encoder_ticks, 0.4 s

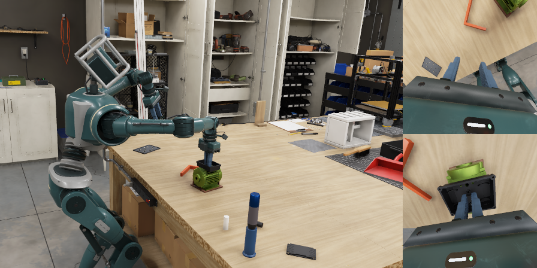R joints 100 47 -107 89 -82 81 30, 510 -261 120, 0 0 -100, 20 -98 0, 10. L joints 113 16 -79 115 -82 100 55, 351 2 307, 34 0 -94, -67 -70 -24, 45. Torso joints 326. Base. Camera -435 -1807 795, 48 83 -28, 87 -49 6
3187,2579,829,3063,1110,2964,2384,10,3333,2229,1153,3352,1115,3184,2670,45,326,0,0,2048

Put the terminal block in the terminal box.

3187,2579,829,3063,1110,2964,2384,25,3333,2229,1153,3352,1115,3184,2670,45,326,0,0,2048
